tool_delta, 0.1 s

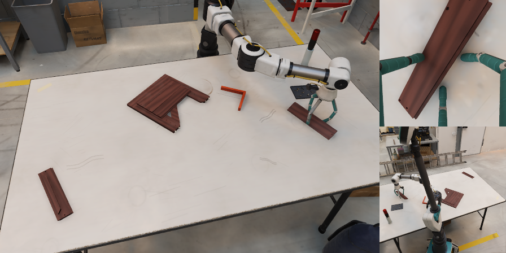R 604 1010 932, -2 100 -1, 79 3 62, 76, tips 0 -45 199, 38 22 199, -38 22 199. Base. Camera 1783, 1 76 66, 100 -1 0

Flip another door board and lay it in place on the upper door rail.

R500496502499500500483t500506500i492494499m508494499 B500500500
